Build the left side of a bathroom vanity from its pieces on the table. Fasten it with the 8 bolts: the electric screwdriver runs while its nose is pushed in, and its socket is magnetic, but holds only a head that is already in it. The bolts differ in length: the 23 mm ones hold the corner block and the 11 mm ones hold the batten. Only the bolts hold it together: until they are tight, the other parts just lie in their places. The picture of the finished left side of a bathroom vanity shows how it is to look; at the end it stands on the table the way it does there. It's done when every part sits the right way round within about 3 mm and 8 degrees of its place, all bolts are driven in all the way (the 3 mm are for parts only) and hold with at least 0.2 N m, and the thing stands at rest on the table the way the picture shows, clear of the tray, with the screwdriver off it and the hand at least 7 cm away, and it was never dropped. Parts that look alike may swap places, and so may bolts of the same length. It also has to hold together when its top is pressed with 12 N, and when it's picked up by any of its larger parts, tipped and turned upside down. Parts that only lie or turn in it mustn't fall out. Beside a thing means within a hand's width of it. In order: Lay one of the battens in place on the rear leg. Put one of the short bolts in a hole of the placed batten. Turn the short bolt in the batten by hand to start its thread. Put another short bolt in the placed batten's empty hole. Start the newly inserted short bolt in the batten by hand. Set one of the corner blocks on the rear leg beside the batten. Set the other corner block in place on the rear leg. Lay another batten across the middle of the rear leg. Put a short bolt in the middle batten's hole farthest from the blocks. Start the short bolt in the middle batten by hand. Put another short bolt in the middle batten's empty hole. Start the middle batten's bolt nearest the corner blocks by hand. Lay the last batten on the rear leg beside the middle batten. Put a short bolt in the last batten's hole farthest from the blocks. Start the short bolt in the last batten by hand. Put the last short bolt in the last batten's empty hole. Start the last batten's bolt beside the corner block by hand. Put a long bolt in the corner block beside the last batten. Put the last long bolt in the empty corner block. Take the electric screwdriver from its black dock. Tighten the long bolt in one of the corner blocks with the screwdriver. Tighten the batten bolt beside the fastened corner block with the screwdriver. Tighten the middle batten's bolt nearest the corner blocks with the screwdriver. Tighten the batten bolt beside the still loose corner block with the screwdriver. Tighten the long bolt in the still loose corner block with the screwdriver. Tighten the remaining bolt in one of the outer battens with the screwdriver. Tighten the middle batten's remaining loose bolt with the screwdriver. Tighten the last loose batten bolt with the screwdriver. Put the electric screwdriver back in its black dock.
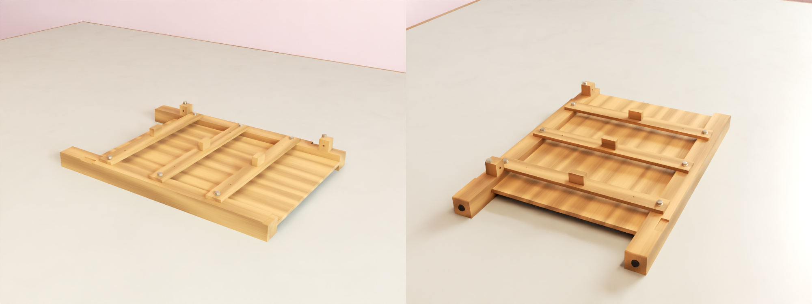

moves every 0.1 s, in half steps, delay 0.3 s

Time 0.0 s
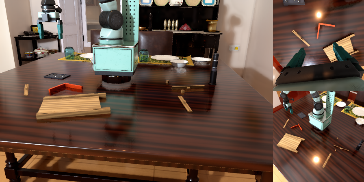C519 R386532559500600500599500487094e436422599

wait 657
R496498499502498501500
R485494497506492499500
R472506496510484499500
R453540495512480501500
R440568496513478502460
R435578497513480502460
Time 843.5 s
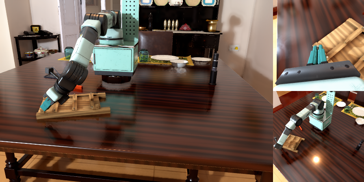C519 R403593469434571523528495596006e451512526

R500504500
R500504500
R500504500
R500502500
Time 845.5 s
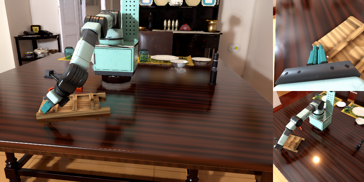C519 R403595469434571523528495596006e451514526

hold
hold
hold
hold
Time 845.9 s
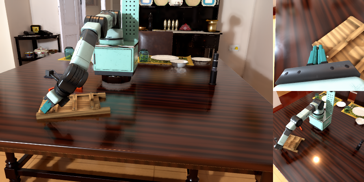C519 R403595469434571523528495596006e451514526

hold
hold
hold
hold
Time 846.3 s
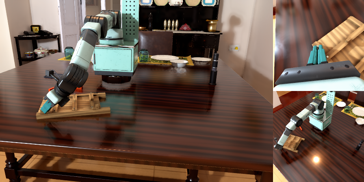C519 R403595469434571523528495596006e451514526

hold
hold
hold
hold
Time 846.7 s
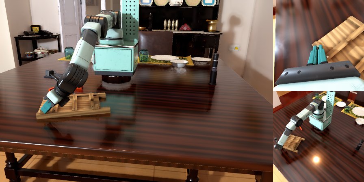C519 R403595469434571523528495596006e451514526

hold
hold
hold
hold
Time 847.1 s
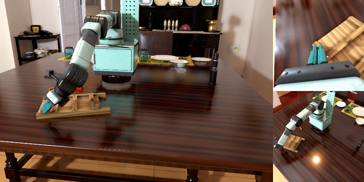C519 R403595469434571523528495596006e451514526

hold
hold
hold
hold
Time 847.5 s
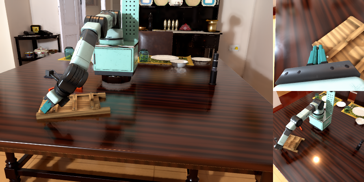C519 R403595469434571523528495596006e451514526

hold
hold
hold
hold
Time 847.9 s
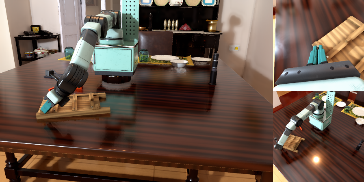C519 R403595469434571523528495596006e451514526

hold
hold
hold
hold
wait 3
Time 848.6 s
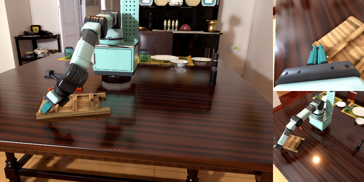C519 R403595469434571523528495596006e451514526

hold
hold
hold
hold
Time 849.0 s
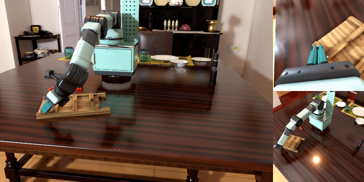C519 R403595469434571523528495596006e451514526

hold
hold
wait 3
R500498500
R500498500500500500514
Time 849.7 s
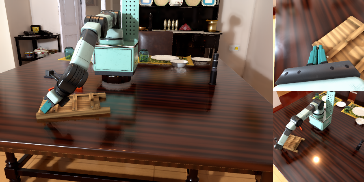C519 R403595469434571523528495596006e451514526

R500498500500500500505
R500500500
hold
hold
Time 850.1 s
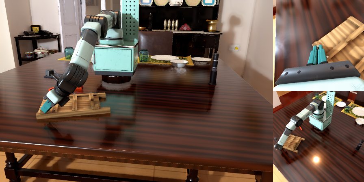C519 R403595469434571523528495596007e451514526

hold
hold
hold
hold
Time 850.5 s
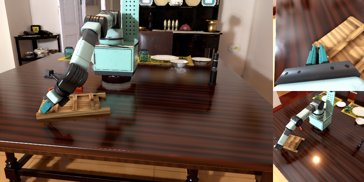C519 R403595469434571523528495596011e451514526

hold
hold
hold
hold
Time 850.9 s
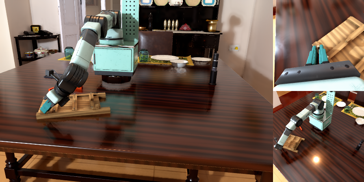C519 R403595469434571523528495596011e451514526

hold
hold
hold
hold
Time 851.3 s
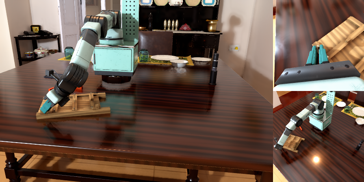C519 R403595469434571523528495596011e451514526

hold
hold
hold
hold
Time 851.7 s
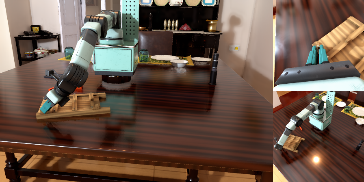C519 R403595469434571523528495596011e451514526

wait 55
R503494499
R512476501497504501500
R517456504492512502500
R502448526475532505500
R483450554461550508500
R471460577456560509500
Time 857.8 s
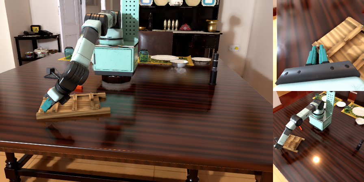C519 R405590469434571524532498595011e452508526

R467468589457564510500
R464472594462562510500e499414523
R461472599463558512503
R463478598469552511500
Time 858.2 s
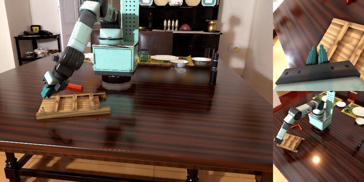C519 R400581484440575527566527570011e451485529

R463484598473550511495
R457492596475548512500
R454494597475546512500
R456494598475544512500
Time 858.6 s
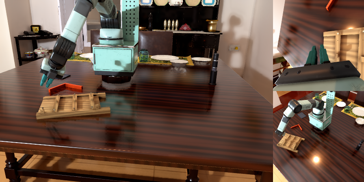C519 R391577505446578531583546530014e451471534

R456492598477544513500
R458492599478544514500
R461492599478544514500
R465496599479542513500
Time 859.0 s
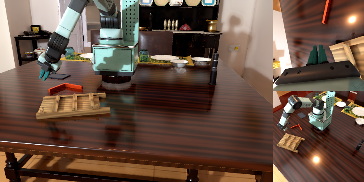C519 R381575526449579534582556492008e449464538

R465498599481542514500
R467498600480542516500
R469500600482542517500
R470502598482544517500
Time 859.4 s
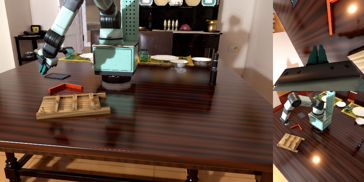C519 R373574547453580537568560458008e446461540

R472506596481544518500
R469510597481544518500
R466510598481544518500
R465512599480548523500
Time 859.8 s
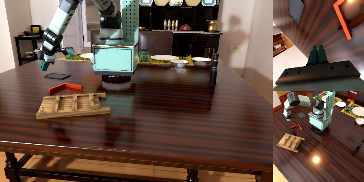C519 R366575569455580540542558431008e441462540

R466516598480548523500
R468518599479550524500
R472520599478552526500
R474522596478556529500
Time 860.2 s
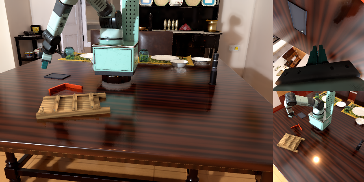C519 R359578590457580543506550414008e428467542

R476526597476560532500
R480534588474562535500
R485540579474562538500
R486546565479556534500
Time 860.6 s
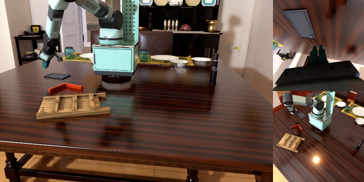C519 R353583611460579547460531414008e412472547

R487550549482544527500
R491548528490524515500
R495540511496508507500
R499522502499502502500
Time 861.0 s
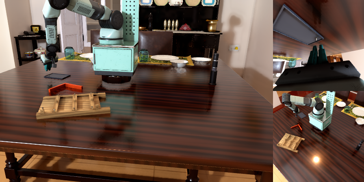C519 R349593625460577550424503435008e398482554

R500506500
hold
hold
hold
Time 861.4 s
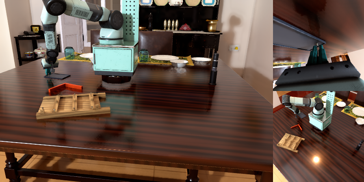C519 R348598627460577551421500438008e395487555

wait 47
R501504503
R501506506
R501508506
R499508504
R501506503
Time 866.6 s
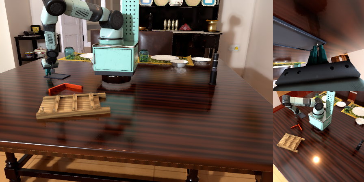C519 R349599627460577551421500438008e395487555

R500504500
R500504500
hold
R500502500
